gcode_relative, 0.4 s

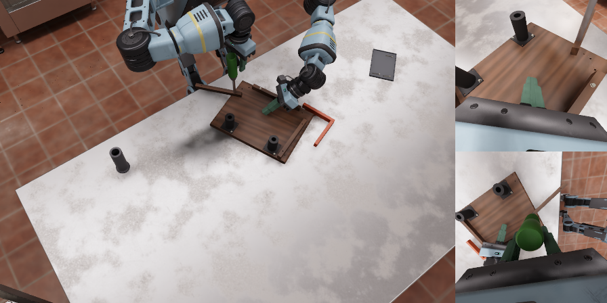R 424 -145 969, -1 0 -100, -99 -12 1, 40. L 546 -96 792, -23 -71 -66, -81 52 -27, 0. Base. Camera 1117 -696 1961, -39 29 -88, 59 81 1

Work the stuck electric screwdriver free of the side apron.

T1 G91 G1 X1.7 Y2.5 Z0.7 A0.1 B-0.1 C16.1 S40.1
T2 G91 G1 X0.0 Y0.0 Z0.0 A0.0 B0.0 C0.0 S0.2
